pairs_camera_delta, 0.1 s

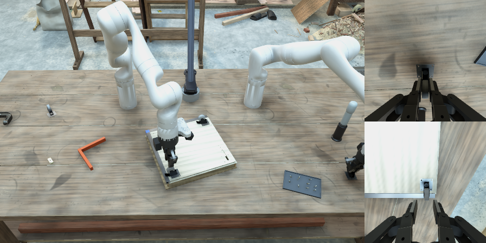R -50 144 1179, 0 74 68, 36 63 -69, 32. L 696 188 1235, 2 53 85, -100 -3 5, 14. Camera 1812, 0 -73 -69

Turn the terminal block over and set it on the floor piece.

R: position x=-34 y=-17 z=-8 rotation rx=+0.0 ry=-0.7 rz=-0.7 | L: position x=-30 y=-13 z=-8 rotation rx=-1.0 ry=-4.0 rz=-4.5 grip=-14
